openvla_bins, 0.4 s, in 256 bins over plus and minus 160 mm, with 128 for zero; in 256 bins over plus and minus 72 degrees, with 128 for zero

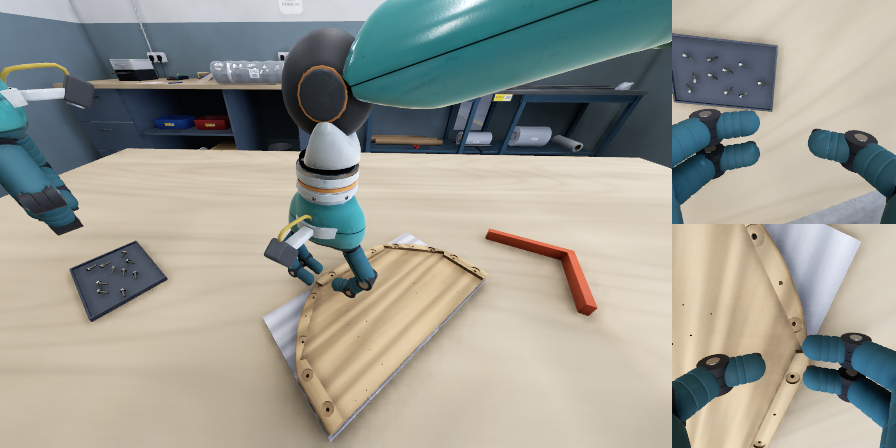R -16 82 315, -4 79 61, -88 -32 36, 23, tips 0 -20 129, 12 19 131, -12 20 131. L -296 -3 244, 0 81 59, 82 34 -47, 30, tips 0 24 130, 12 -23 131, -12 -23 131. Base. Head 3 36. Camera 291, 0 -81 -59

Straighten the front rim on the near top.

144 113 155 128 156 148 46 128 128 128 128 128 128 128 128 128 128 128 128 128 128 128 61 128 128 128 128 128 128 128 128 128 128 128 128 128 128
